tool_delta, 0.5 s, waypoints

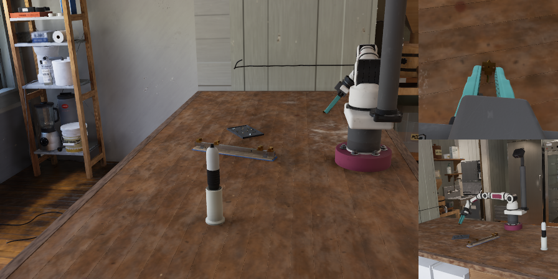R 522 493 1890, -52 82 25, 44 1 90, 21. Camera 516, -1 31 95, 100 4 0

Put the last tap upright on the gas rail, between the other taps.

R507500489500500500498
